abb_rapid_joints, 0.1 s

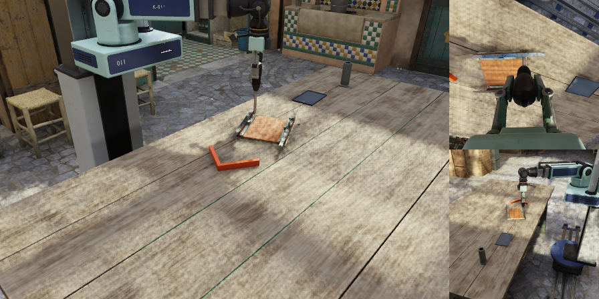R joints -33 91 29 29 0 -91 8, 485 278 189, -1 0 -100, -41 91 1, 37. Torso joints 680. Base. Camera 1292 -750 610, -60 63 -50, 73 68 0
MoveAbsJ [-32.6,90.7,29.4,29.4,0.1,-90.9,8.4], vmax, fine, tool0;
g_MoveTo 37.2;
Set_torso [680.1];
Set_base [0.0,0.0,0.0];

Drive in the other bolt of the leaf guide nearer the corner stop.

MoveAbsJ [-32.5,90.3,29.4,29.4,0.3,-90.6,8.3], vmax, fine, tool0;
g_MoveTo 0.0;
Set_base [0.0,-0.1,0.0];
